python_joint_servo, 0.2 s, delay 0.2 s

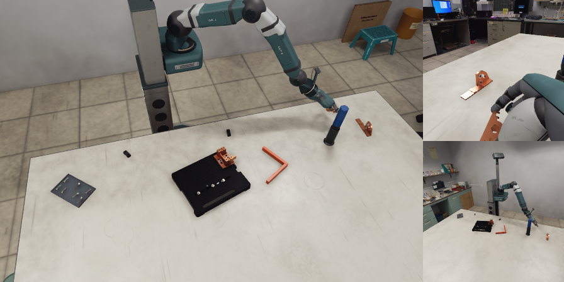R joints 36 63 82 -18 55, 678 -402 62, 64 15 -76, 23 -97 1, 35, tips 16 13 124, 15 81 125, 6 45 63. Torso joints 636. Base. Camera -166 -1246 1047, 19 62 -76, 96 -28 0
arm.servo_j([0.626, 1.103, 1.427, -0.312, 0.958])
arm.gripper.move(0.035)
arm.move_thumb(0.016, 0.013, 0.124)
arm.move_index(0.015, 0.081, 0.125)
arm.move_middle(0.006, 0.045, 0.063)
torso.move(0.636)
base.move(0.000, 0.000, 0.000)

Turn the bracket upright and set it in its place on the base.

arm.servo_j([0.711, 1.041, 1.521, -0.353, 0.743])
arm.gripper.move(0.020)
arm.move_thumb(0.017, 0.031, 0.122)
arm.move_index(0.017, 0.063, 0.123)
